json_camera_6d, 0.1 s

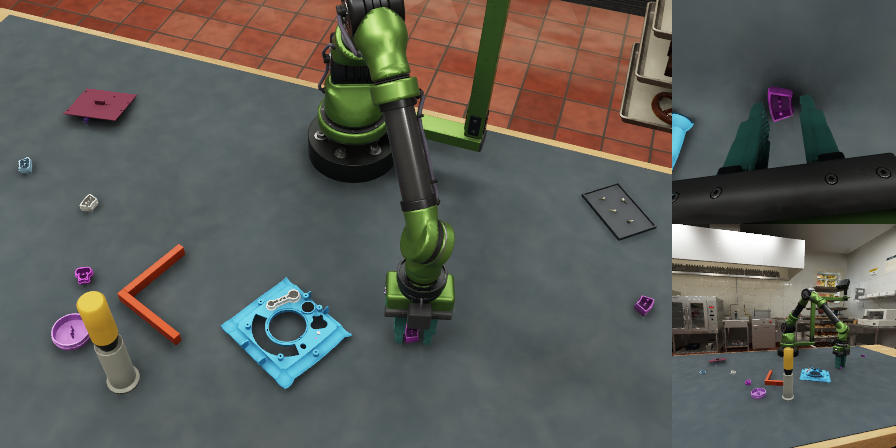R 117 164 1144, 0 65 76, 100 5 -3, 32. Camera 993, 0 -65 -76
{"arm": {"position": [0.117, 0.164, 1.144], "rotation": [0.057, -0.757, 0.651, 0.998, 0.046, -0.034], "gripper": 0.032}}

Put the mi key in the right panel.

{"arm": {"position": [0.116, 0.165, 1.143], "rotation": [0.058, -0.756, 0.652, 0.998, 0.046, -0.035], "gripper": 0.000}}
